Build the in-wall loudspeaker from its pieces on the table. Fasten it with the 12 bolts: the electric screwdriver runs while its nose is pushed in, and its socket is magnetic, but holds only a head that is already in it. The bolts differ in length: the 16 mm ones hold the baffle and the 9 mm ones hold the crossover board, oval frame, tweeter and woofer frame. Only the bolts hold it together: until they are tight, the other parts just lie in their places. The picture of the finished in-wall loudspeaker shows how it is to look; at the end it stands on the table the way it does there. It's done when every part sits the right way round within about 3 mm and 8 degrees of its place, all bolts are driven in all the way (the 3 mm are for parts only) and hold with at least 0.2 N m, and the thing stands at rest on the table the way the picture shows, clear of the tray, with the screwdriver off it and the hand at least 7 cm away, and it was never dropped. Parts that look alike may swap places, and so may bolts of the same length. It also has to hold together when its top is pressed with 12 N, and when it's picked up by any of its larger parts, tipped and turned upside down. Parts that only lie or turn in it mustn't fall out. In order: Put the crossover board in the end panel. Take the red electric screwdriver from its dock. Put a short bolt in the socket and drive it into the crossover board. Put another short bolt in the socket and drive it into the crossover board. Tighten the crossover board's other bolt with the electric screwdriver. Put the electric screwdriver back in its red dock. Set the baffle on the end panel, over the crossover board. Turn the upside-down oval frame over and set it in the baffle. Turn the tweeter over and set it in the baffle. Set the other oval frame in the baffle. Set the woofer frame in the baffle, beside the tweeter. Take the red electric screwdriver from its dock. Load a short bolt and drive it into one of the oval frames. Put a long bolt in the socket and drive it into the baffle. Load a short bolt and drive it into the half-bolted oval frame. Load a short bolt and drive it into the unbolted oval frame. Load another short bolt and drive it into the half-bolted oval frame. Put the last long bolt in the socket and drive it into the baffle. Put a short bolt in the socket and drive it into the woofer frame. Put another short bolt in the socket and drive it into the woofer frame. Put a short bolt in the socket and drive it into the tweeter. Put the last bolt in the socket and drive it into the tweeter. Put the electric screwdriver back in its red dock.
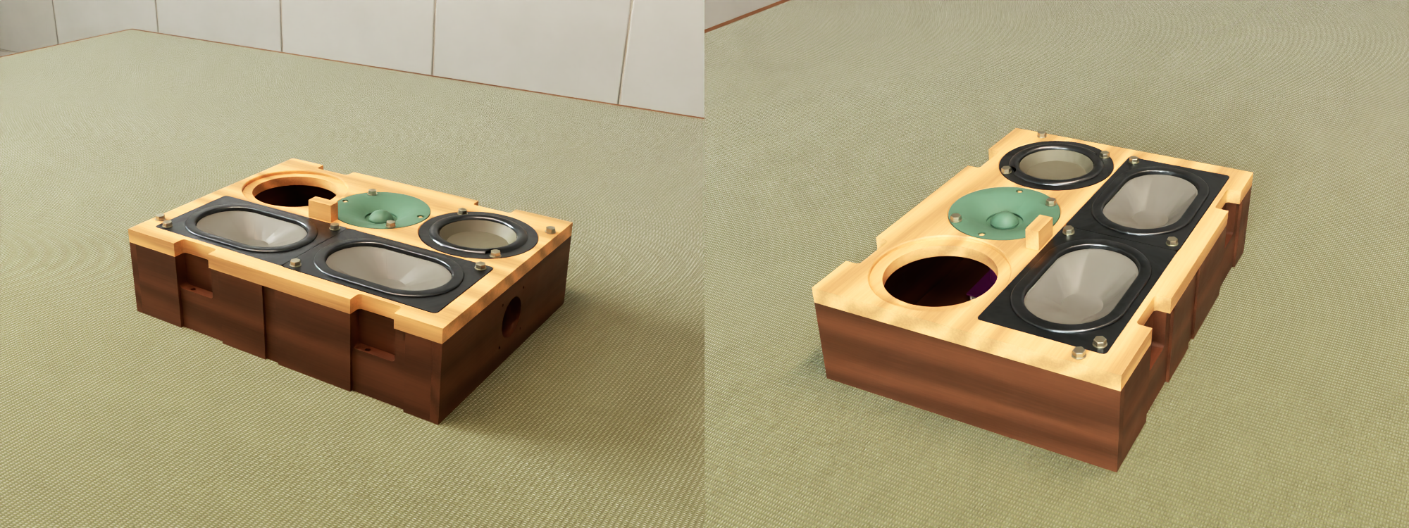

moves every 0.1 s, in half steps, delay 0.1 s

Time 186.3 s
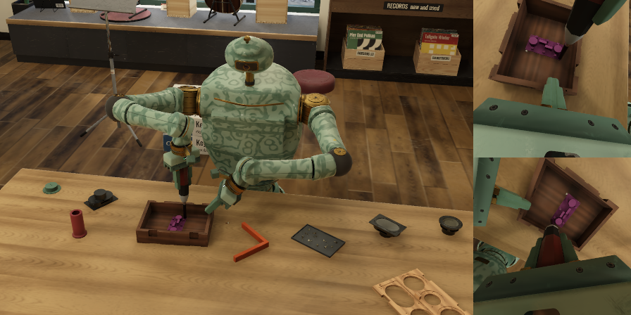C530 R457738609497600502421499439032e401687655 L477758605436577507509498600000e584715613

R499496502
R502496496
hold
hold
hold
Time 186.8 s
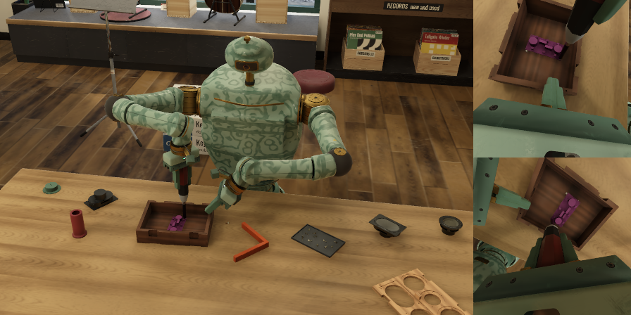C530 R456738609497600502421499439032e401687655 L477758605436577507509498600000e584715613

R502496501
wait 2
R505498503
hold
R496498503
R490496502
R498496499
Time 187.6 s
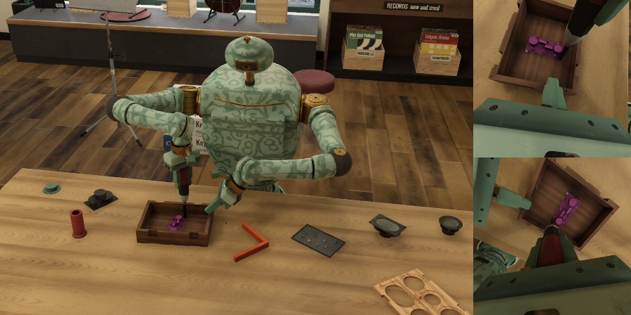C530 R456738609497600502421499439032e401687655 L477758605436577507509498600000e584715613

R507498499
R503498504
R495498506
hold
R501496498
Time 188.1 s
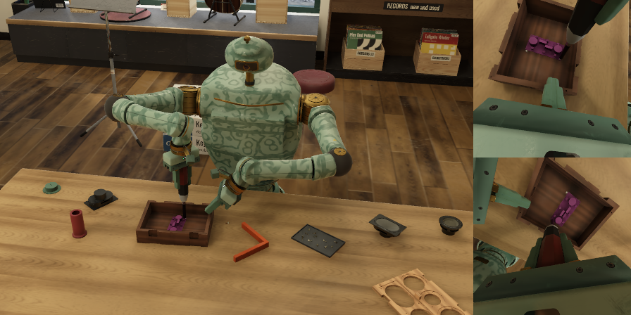C530 R456739609497600502421499439032e401687655 L477758605436577507508498600000e584715613

hold
hold
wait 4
R503498499
R507500499
R501498503
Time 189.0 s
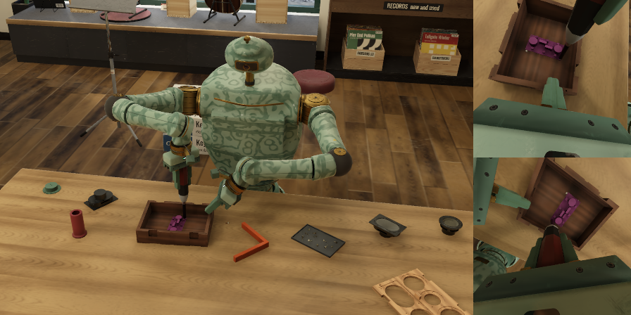C530 R456738609497600502421499439032e401687655 L477758605436577507509498600000e584715613

R494498508
R494498504
R502498492
R505496496
R501496507
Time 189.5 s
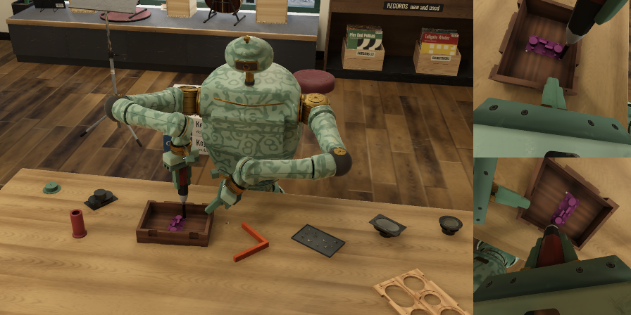C530 R456739608497600502421499439032e401687654 L477758605436577507508498600000e584715613

hold
R500496500
hold
R501498498
hold
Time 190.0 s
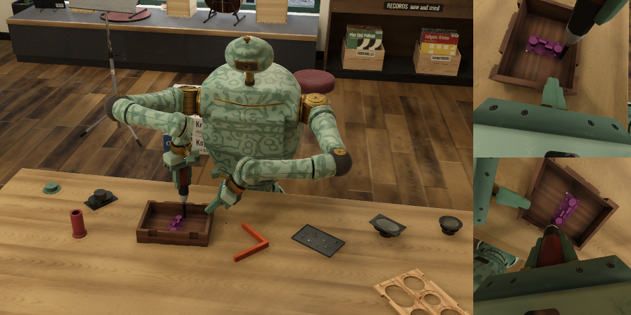C530 R456738609497600502421499439032e401687655 L477758604436577507509498600000e584715613

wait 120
R500496500
hold
R500492500
R501490503
R501488503
R501488503
R500488500
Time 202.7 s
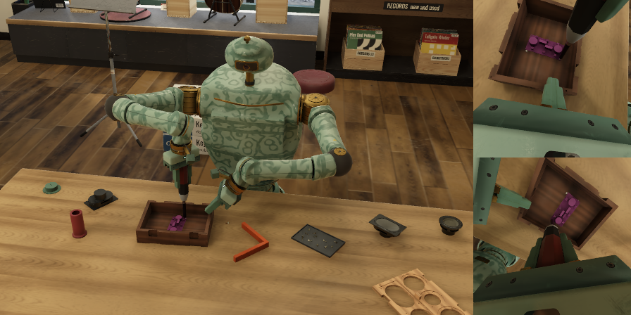C530 R456737609497600502421499439032e401687655 L477758604436577507509498600000e584715613

R500490500
R502492501
R502488501
R502466501
R502442501
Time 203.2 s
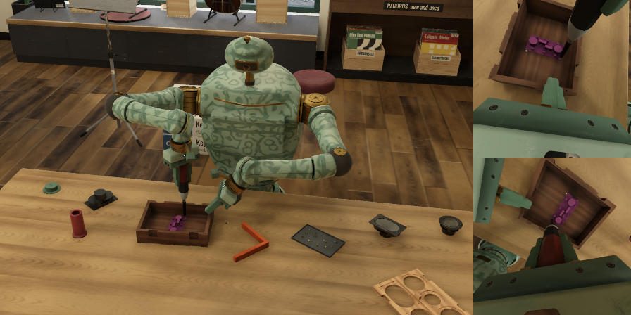C530 R456735609497600502421499439032e402684655 L477758604436577507509498600000e584715613

R502428501
R500434500
R500460500
hold
hold
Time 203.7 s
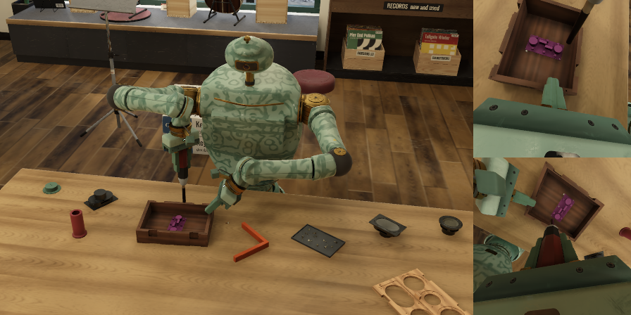C530 R457721609497600502421499439032e404678656 L477758604436577507508498600000e584715613

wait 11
L500500500
R499494502 L500496500
R499492502 L502490501
R499490502 L506482501
R498488504 L522476500499500497500
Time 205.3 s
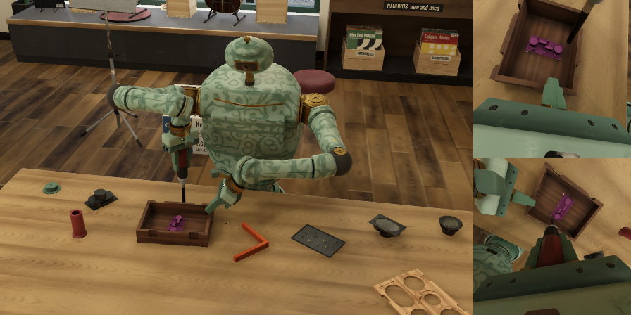C530 R456721609497600502421499439032e404677656 L477756604436577507508498600000e584714612

R495486506 L545472500500500491500
R486484509 L565472500498500486500
R477480513 L583474500498500481500
R466476518 L594476501498500479500
R457474523 L598476501498500477500
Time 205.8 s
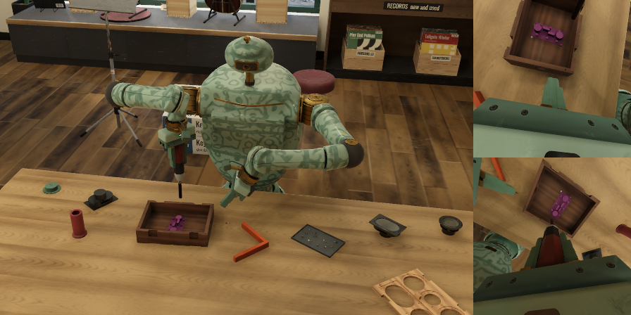C530 R452717611497600502421499439032e401675660 L495750604446584506508498600000e596705614

R450474528 L600476502498500477500
R446474531 L601476500498500477500
R446474531 L603474501500500478500
R444474530 L605476502500502478500
R444474530 L606476500498502477500
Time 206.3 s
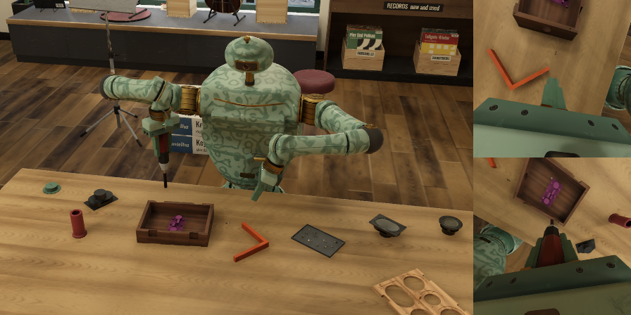C530 R439712618498600502421499439032e394674669 L518744604461592505507498600000e608697619

R445474528500500500500 L604476499499500475500
R451478526 L604474499499500475500
R460482522 L603474501498500477500
R471484517 L604474499498500477500
R481488511 L606472500498500477500
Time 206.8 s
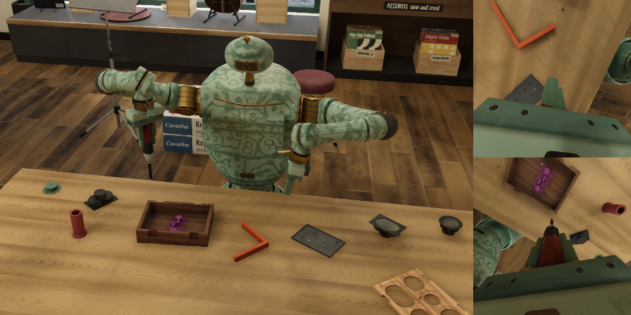C530 R427707624498600502421499439032e388674681 L544738603480598503507499600000e621689629

R489494508 L604472499498500477500
R495496504 L597476500498500477500
L581480499499500479500
L558486501500500487500
L536492500500500491500
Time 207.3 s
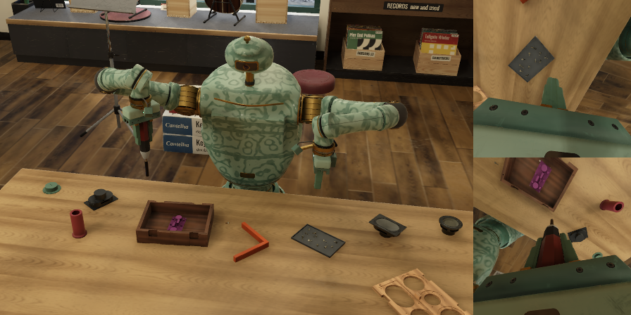C530 R425706625498600502421499439032e388674683 L569732603498600502507499600000e632685640

hold
L504498500
hold
hold
hold
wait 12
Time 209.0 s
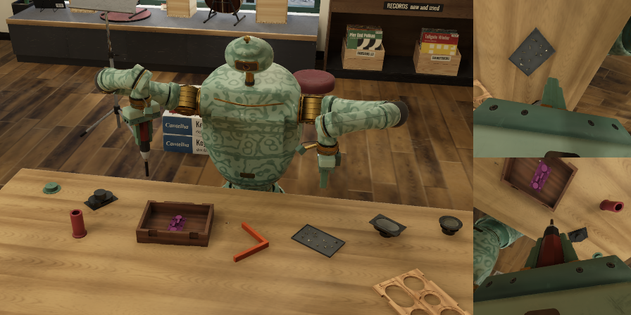C530 R425706625498600502421499439032e388674683 L571732603500600502507498600000e632684640

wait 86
B500498500
B500489500
B500475499
B499461499
B499453499
B499450499
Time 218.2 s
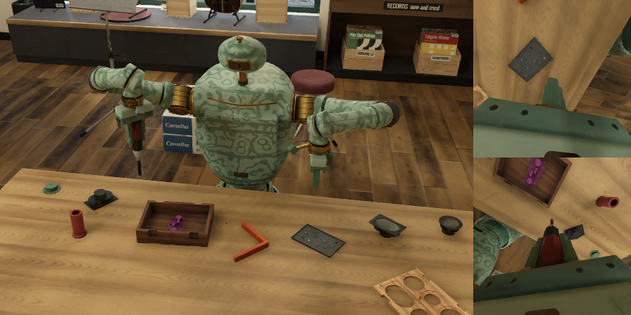C530 R416706627497600502421499439032e378674685 L562732604500600502507498600000e623684642

B500454499
B500463500
B500477500
R506494501
hold
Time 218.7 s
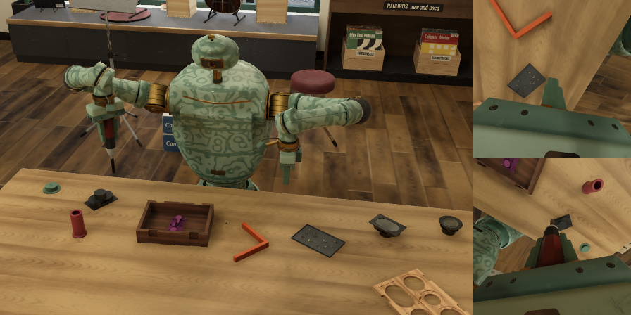C530 R394707631498600502421500439032e358674688 L540732608501600502507498600000e602684645

hold
hold
hold
hold
hold
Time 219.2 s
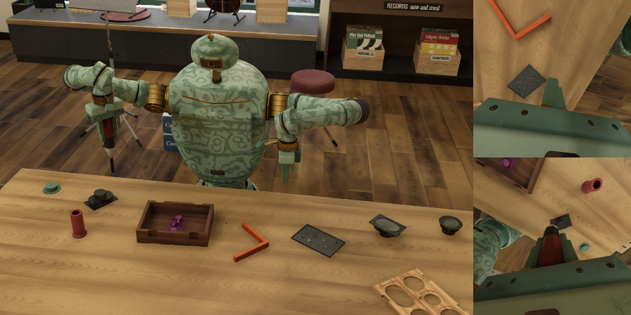C530 R394706631498600502421499439032e358674689 L540732608500600502507498600000e602684645

hold
hold
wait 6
L499496502
L499492502
L496486500500502500500
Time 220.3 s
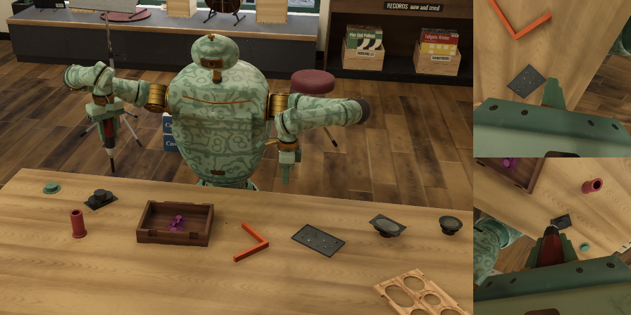C530 R395706630498600502421499439032e358674689 L541731608500600502507498600000e602684645

L488480501500506500500
L471484499500514500500
L446496495500526500500
L423512492500536500500
L410522492500544500500
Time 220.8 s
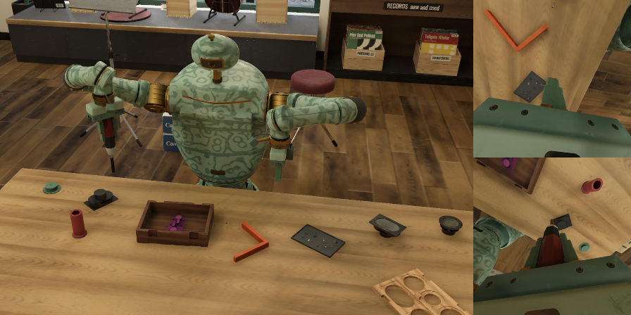C530 R395706631498600502421499439032e358674689 L533729607501600502521498598000e598681641

L405526492499550502540
L403528493499552502540
L402530494499550502540
L402530494501550503530
L402530490501550503500
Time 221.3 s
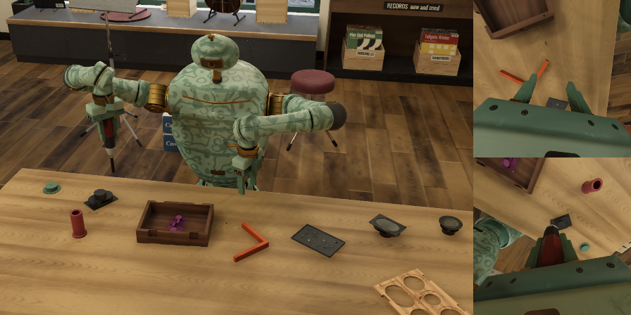C530 R395706630498600502421499439032e358674688 L508736605501600502560498580070e579681628

L399528486499550502500
L398528488499550502500
L396526492499552502500
L397528494499552502500
L400526494499550502500
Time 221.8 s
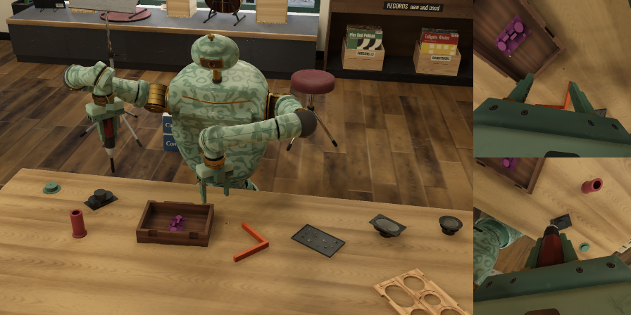C530 R395706630498600502421499439032e358674688 L482744602502600502589497545070e554683620

L401528492499550502500
L403528488498550504500
L409528489498546504500
L422528494497540501500
L443524498497528501500
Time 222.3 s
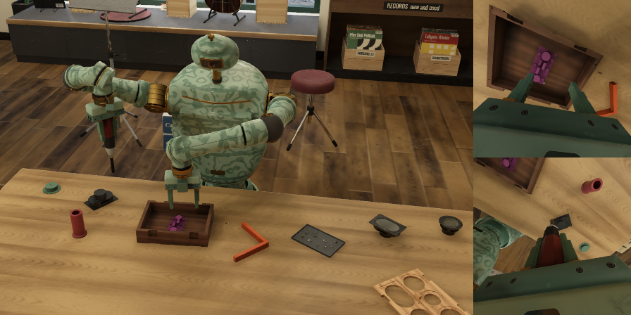C530 R395706630498600502421499439032e358674688 L456752599502600502600498500070e524689621

L469518500499516502500
L489512499
L497510501
hold
hold
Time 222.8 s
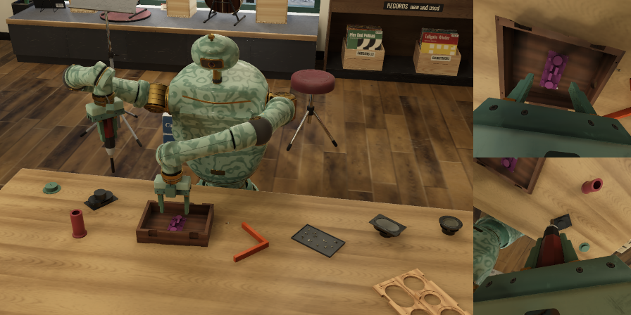C530 R395706630498600502421499439032e358674688 L452756599501600501600499493070e519692621

L502498501
hold
hold
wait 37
L502504501498502499500
L502514501498506499500
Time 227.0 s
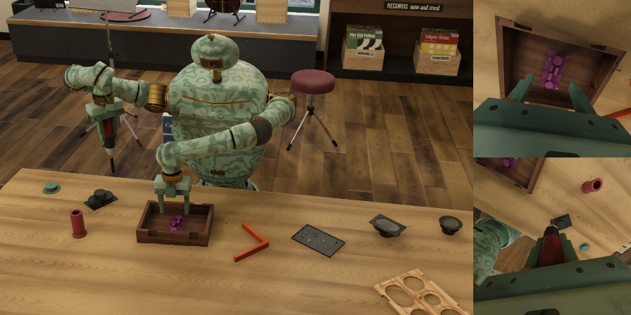C530 R395706630498600502421499439032e358674689 L452756599501600501600499493070e519692621

L502532501500508500500
L504548500499510502500
L504552500499510502500
L502544501
L500530500498504499500
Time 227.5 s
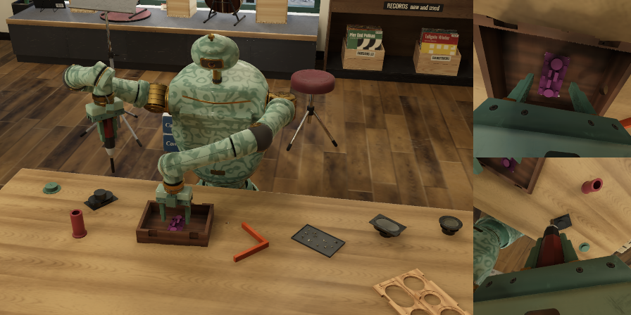C530 R395706630498600502421499439032e358674689 L453766599501600500599499486070e520697621

L500520500498502499500
L502510501
hold
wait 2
L499498502500500500460
L499498502500500500460
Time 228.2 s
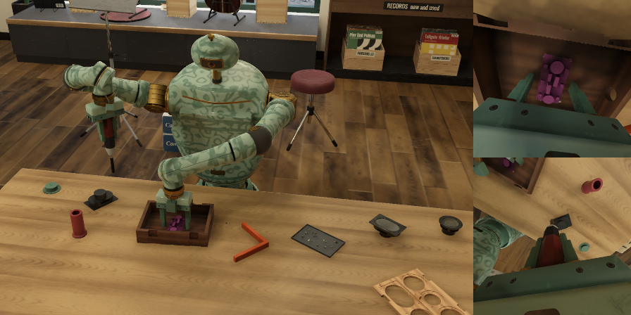C530 R395706630498600502421499439032e358674689 L453770599501600500599499485070e519700621

L501498503500500500460
L502498501500500500460
L502498501500500500490
L500498500500500500490
L499496502500500500490
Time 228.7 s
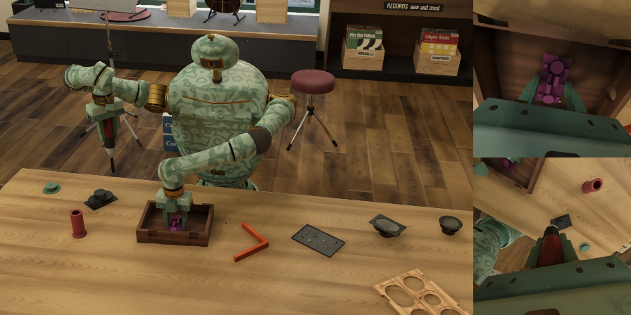C530 R395706630498600502421499439032e358674688 L453770599502600500599498485048e519700621

L501490503
L501484503
L502482501
L502486501
hold
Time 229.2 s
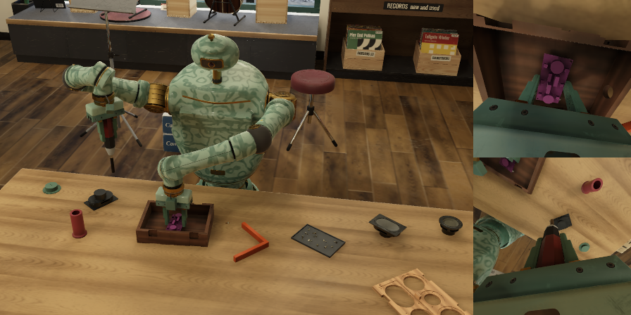C530 R395706631498600502421499439032e358674689 L453767599502600500599498485048e519698621

hold
hold
L499498502
hold
hold
hold
L502498501
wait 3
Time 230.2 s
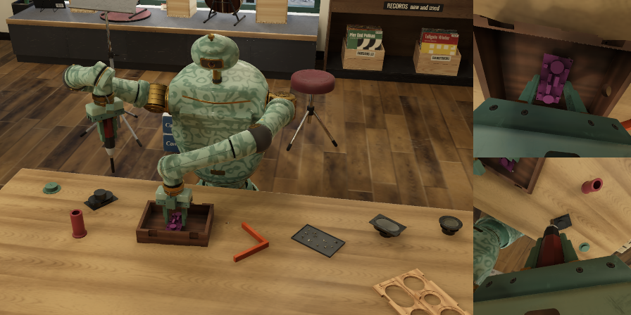C530 R395706630498600502421499439032e358674689 L453767599502600500599498485048e519698621

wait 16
L502500501500496500500
L503506499500490500500
L503510499500486500500
L503510499498490499500
L502508501
L501504503500498500500
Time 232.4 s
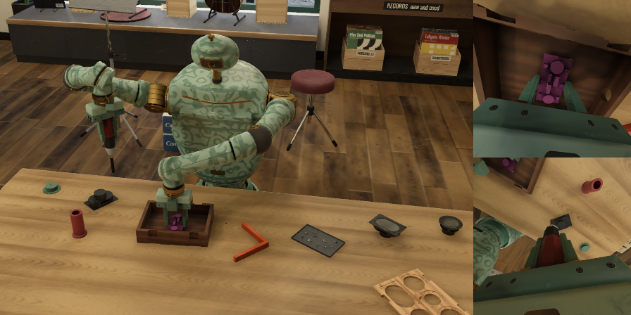C530 R395706630498600502421499439032e358674689 L453769598502600500600498492048e519699621

L502502501
L502502501
L502502501
hold
hold
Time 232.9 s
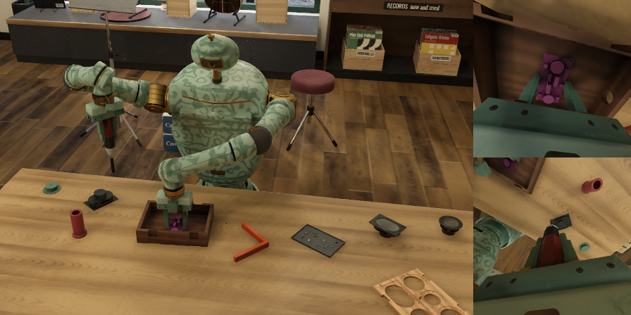C530 R395706630498600502421499439032e358674689 L453770598502600500600498493048e519700621

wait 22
L499500502499500502515
L499500502500500500510
L502498501500500500500
L502498501
hold
hold
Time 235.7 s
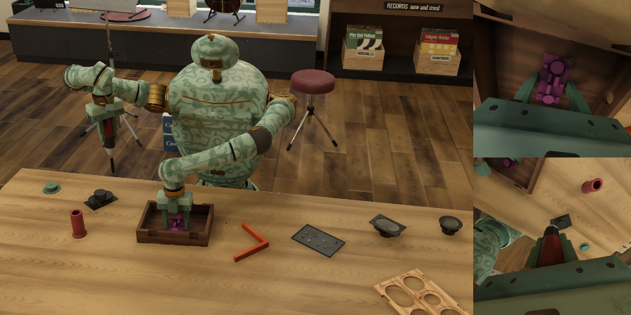C530 R395706630498600502421499439032e358674689 L453770598502600500600498493058e519700620

L499496502
L501482503
L501464503
L502438501
L502418501
L500420500
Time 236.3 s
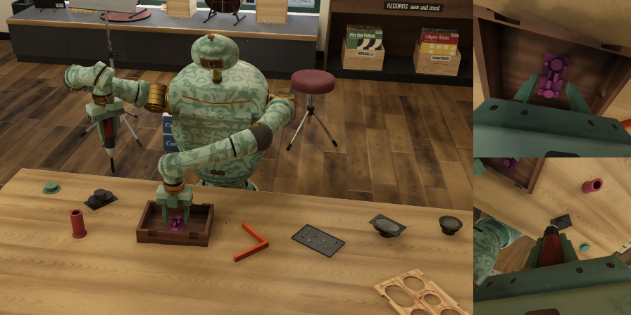C530 R395706630498600502421499439032e358674689 L453761598502600500600498493058e520693621

L499440502
L500468500
hold
L501498503
hold
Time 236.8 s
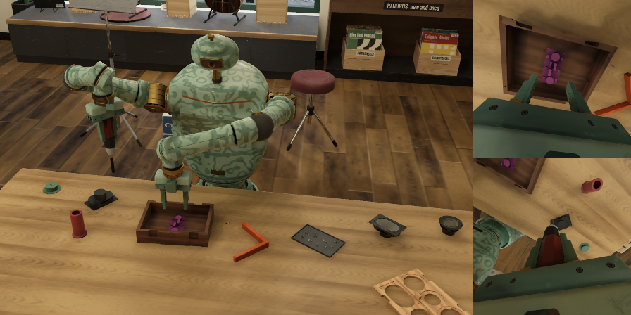C530 R395706630498600502421499439032e358674688 L453751598501600500600499493058e520688622

hold
hold
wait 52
B500504500
B501516500
B502532500
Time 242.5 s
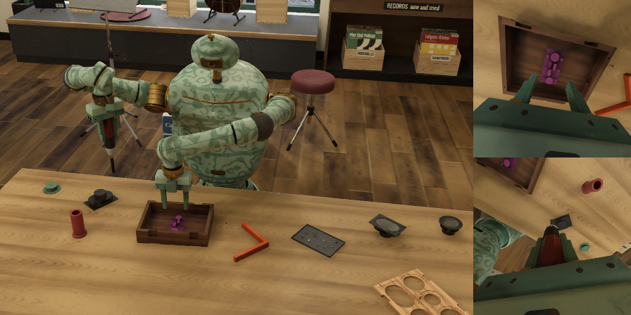C530 R396707630498600502421500439032e360674688 L455751598502600500600498493058e522688621

B503545500
L507498499 B503552500
B503551500
B502544500
B501530500
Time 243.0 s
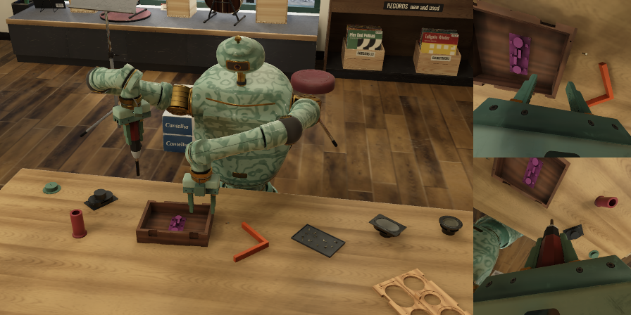C530 R419706625497600502421499439032e380674683 L478751593501600500600499493058e542688617

B501514500
hold
hold
hold
hold
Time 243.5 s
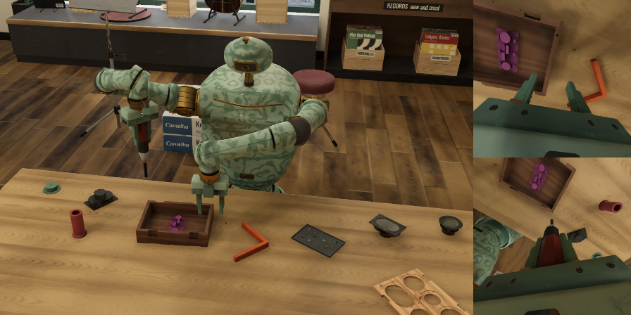C530 R424706624498600502421499439032e387674682 L482751592502600500600498493058e549688615

hold
hold
hold
hold
hold
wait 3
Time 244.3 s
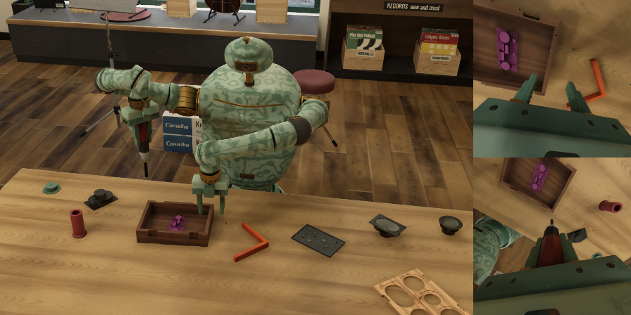C530 R424706624498600502421499439032e387674682 L483751592502600500600498493058e549688615

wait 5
L501498503500500500532
L508500511
L515504523
L528510541
L540516559
L546520568
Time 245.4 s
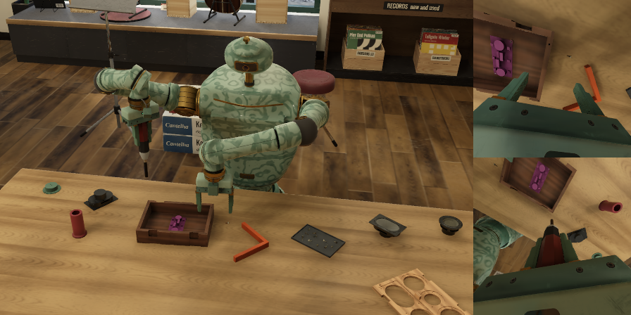C530 R424706624498600502421499439032e387674682 L488753599502600500600498493090e557687613

L546520568
L538516558
L528512541
L517506524
hold
